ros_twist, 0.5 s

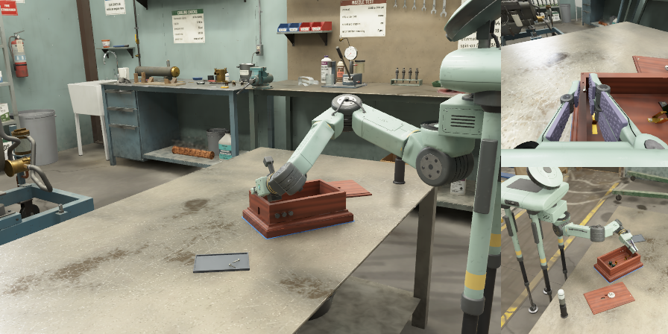R 759 105 875, 76 -50 -41, -55 -84 0, 14. Base. Camera -55 1309 1359, 55 -79 -27, -82 -57 -3

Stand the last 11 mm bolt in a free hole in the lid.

twist: {linear: {x: -0.001, y: -0.002, z: -0.004}, angular: {x: 0.00, y: 0.00, z: 0.00}}
gripper: {position: 0.011}
cmd_vel: {linear: {x: 0.000, y: 0.000}, angular: {z: 0.000}}
